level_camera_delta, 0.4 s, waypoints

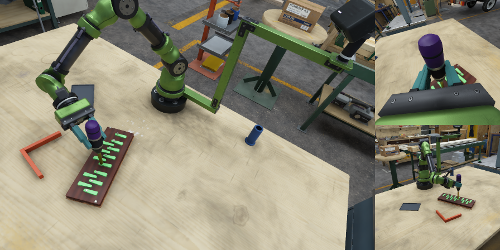R -179 538 372, 69 39 -61, -66 0 -75, 37. Camera 1460, 13 74 65, 98 -18 0

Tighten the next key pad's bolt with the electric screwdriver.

R502508500500500501463
